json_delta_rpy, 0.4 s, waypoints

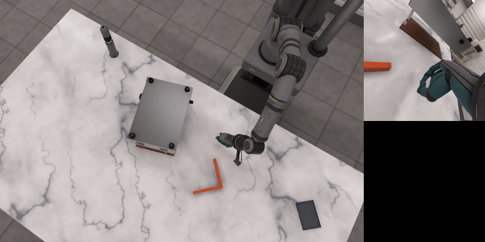R 533 19 792, 0 -1 -100, -11 -99 1, 0, tips 15 34 90, 16 45 91, 6 38 54. Base. Camera 905 38 2072, -27 -17 -95, -54 84 0

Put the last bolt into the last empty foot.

{"arm": {"position": {"x": -8.4, "y": -61.2, "z": 58.3}, "rotation": {"roll": 0.0, "pitch": 0.0, "yaw": -0.4}, "thumb": {"thumb_x": -0.6, "thumb_y": 1.8, "thumb_z": -1.0}, "index": {"index_x": -0.5, "index_y": -2.6, "index_z": -1.2}, "middle": {"middle_x": 0.0, "middle_y": 0.1, "middle_z": 0.0}}, "base": {"forward": 0.0, "left": -0.8, "turn_left": 0.0}}
